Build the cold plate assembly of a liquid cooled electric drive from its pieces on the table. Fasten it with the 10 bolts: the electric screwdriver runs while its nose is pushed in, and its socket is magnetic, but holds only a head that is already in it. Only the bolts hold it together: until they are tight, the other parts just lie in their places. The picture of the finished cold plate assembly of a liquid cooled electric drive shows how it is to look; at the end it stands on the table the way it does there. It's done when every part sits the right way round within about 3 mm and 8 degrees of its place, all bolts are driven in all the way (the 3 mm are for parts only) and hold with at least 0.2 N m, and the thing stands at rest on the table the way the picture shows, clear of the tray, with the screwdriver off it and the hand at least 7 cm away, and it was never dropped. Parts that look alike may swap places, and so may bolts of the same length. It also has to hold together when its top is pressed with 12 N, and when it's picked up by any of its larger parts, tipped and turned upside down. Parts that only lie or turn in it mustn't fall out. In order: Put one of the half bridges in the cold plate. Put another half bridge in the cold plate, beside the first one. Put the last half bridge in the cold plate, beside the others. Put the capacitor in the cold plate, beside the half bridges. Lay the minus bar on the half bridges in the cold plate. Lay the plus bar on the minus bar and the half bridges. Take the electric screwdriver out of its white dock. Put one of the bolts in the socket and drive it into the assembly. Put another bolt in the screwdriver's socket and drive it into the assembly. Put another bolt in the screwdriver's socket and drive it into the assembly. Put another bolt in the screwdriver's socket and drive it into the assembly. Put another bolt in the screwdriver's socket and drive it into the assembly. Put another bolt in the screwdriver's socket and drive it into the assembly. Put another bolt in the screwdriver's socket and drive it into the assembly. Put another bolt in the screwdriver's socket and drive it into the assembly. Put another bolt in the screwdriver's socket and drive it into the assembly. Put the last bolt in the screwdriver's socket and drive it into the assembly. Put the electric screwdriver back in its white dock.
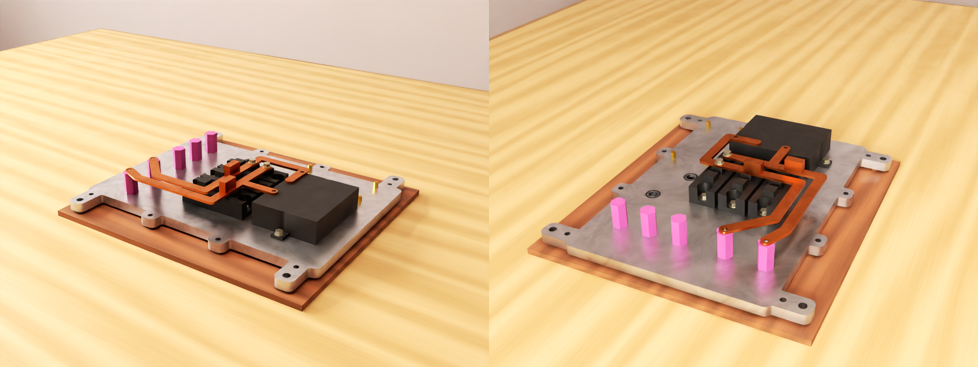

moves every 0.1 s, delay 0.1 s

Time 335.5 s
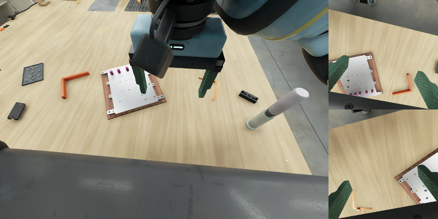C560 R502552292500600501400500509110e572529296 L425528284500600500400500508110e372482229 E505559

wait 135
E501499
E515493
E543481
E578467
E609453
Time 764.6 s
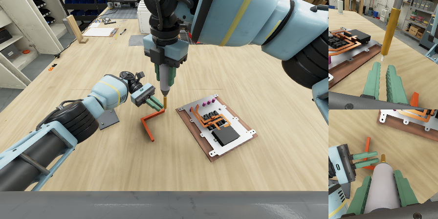C552 R502567331500600501581500442036e569526300 L488607335574528439437500423012e430573296 E500552

R531501495 L460507498515501515500
R538500493 L459507495516501517500
R545501491 L457507495517501518500
R550503490 L454508496517501519500
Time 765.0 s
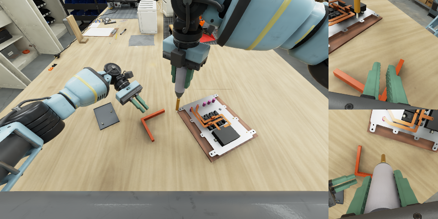C552 R516568329500600501581501441036e585527297 L473610333564556448436502424012e406569292 E500552

R552503490 L453508496518501520500
R553502491 L451508496518501520505e458478484
R552502491 L450507497518502520500
R551502491 L450507498517502521500
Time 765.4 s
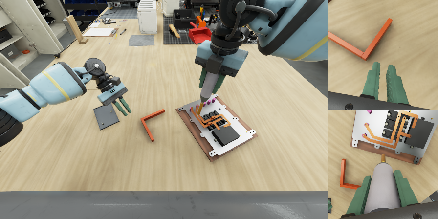C552 R542570324500600501581500442036e605531289 L449614332539586468433503426017e388561286 E500552

R551502491e539503471 L450507498517502521497
R552502491 L450507497517502520500e471486479
R551502491e534504468 L455508497516502519500
R549506490499500500500 L460515495514502518500e480499483
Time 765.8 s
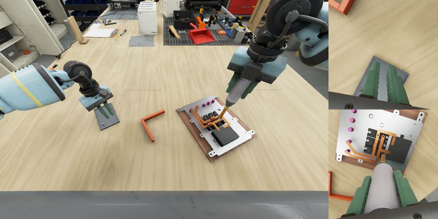C552 R564572320500600501581500442036e621535276 L429618331511599491430501428014e376556277 E500552

R543503492e526502469 L471513501512501513500
R536514492 L480524497506501509500
R521514496 L491518501
R509523497 L497518499500500501500
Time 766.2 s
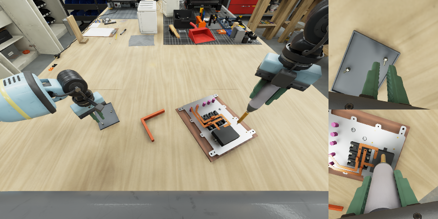C552 R576577318500600501581500441036e630536265 L422625331500600500429500429014e372556273 E500552

R503523499 L500509500
R502521500
R501515501
R500508501
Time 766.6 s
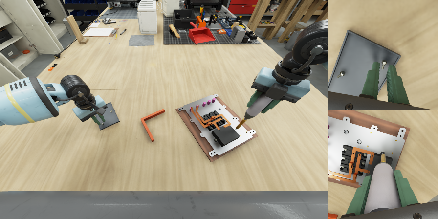C552 R578586317500600500581500442036e631540263 L422627331500600500429500429014e373557273 E500552

R499505501
R499503501
R500501500
hold
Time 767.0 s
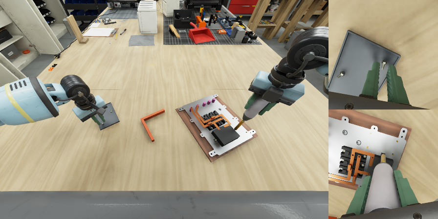C552 R578588318500600500581500442036e631540263 L422627331500600500429500429014e373557273 E500552

hold
hold
hold
hold
hold
hold
hold
hold
R500499500
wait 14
R499500500 L499501500
R498502500 L499503500
R498503500 L499505500
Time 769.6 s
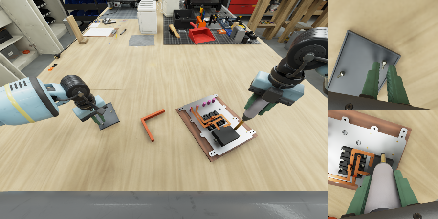C552 R577589318500600500581500442036e631541263 L421628331500600500430500429014e373557273 E500552

L500506500
R500500500 L500506500
L500505500
L499504500
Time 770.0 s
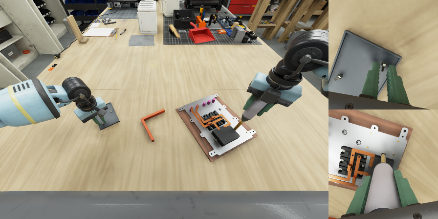C552 R577589318500600500581500442036e631541264 L421630331500600500430500429014e373558273 E500552

L500502500500500500494
hold
hold
L500500500
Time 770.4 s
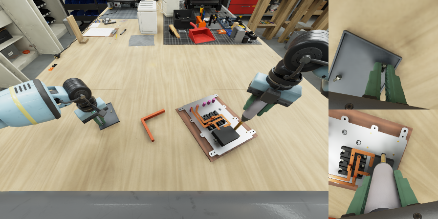C552 R577589318500600500581500442036e631541264 L421630331500600500429500429009e373558273 E500552

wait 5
L500500500500504500500
L500500500500510500500
L501500500500517500500
L501500500500524500500
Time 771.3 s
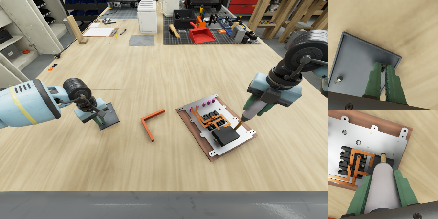C552 R577589318500600500581500442036e631541263 L421630331500600500423500437009e373558273 E500552

L501500500500524500500
L501500500500519500500
L500500500500511500500
L500500500500505500505
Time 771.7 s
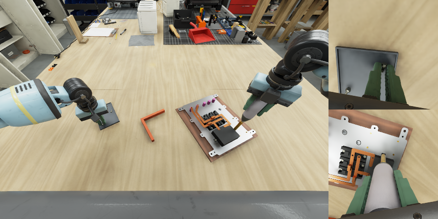C552 R577589318500600500581500442036e631541263 L422630331500600500407500463009e373558273 E500552

hold
hold
hold
hold
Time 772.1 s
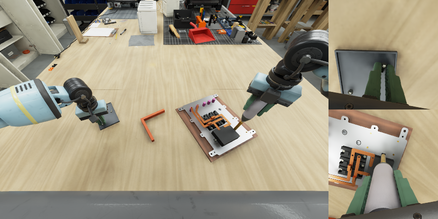C552 R577589318500600500581500442036e631541263 L422630331500600500406500466009e373558273 E500552

hold
hold
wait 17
R500500500 L499500502
R500502500 L498500505500501500503
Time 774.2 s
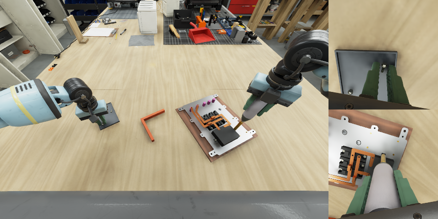C552 R577589318500600500581500442036e631541264 L422630331500600500406500466014e373558274 E500552

R500503500 L498501505500502500500
R500503500 L499502503500502500493
R500503500 L499503501
R500503500 L500505501
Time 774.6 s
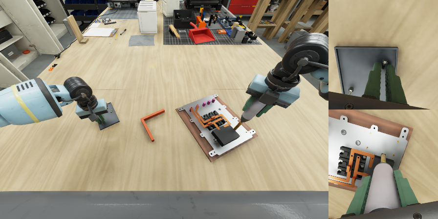C552 R577591318500600500581500442036e631542264 L421631333500600500405500468009e374558274 E500552

R501505500
R501506499 L500501500
hold
R500504500
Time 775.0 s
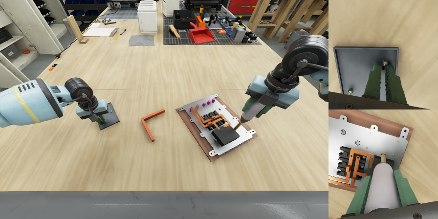C552 R577591318500600501581501442036e631542263 L421631333500600500405500468009e374558275 E500552

L500501500500500500491
hold
R500504500
hold
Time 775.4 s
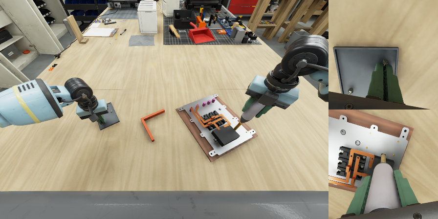C552 R577592318500600500581500442036e631542263 L421631333500600500405500468003e374558274 E500552

hold
hold
hold
R500504500
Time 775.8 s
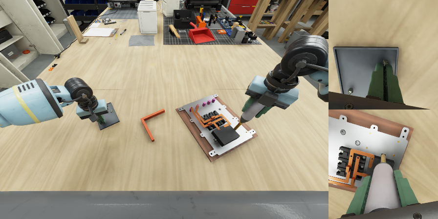C552 R577592318500600501581500442036e631542263 L421631333500600500405500468003e374558274 E500552

hold
L500497500
R500504500 L500492500
L500488501
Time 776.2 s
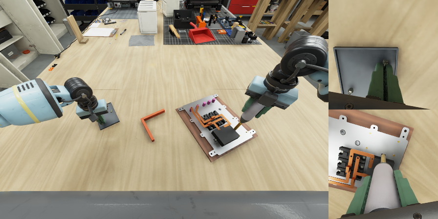C552 R577592318500600500581500442036e631542263 L421629333500600500405500468003e374558274 E500552

R500504500 L500488501
L500492501
hold
R500504500 L501500500
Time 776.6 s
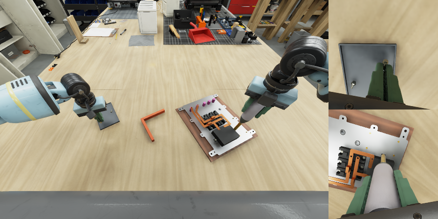C552 R577592318500600500581500442036e631542264 L421627333500600500405500468003e373556274 E500552

hold
R500504500
R500504500
hold
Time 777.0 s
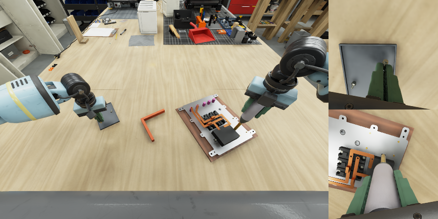C552 R577592318500600500581500442036e631542264 L421627333500600500405500468003e374556274 E500552

R500504500
hold
R500504500
hold
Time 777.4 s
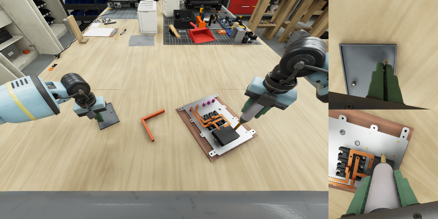C552 R577593318500600500581500442036e631542264 L421627333500600500405500468003e374556274 E500552

hold
R500504500500501500500
hold
hold
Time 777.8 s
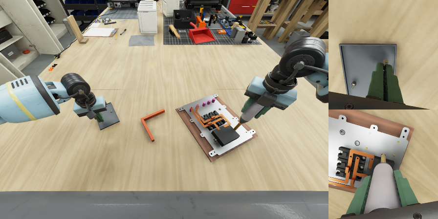C552 R577593318500600500581500441036e631542264 L421627333500600500405500468003e374556274 E500552

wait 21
R500502500 L500498500
R501497500 L501491500
R501492500 L506485501498498497500
R500487500 L520484501494494491500
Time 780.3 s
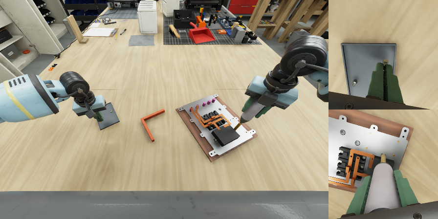C552 R577592318500600500581500441036e631542263 L422623333502600499406501467003e373555274 E500552

R500478500 L533486501490490485500
R499472500e499487502 L542489502487488481500
R496470501500499500500 L547493502484488479500e518509516
R485472503500496500500 L548495501483488479500
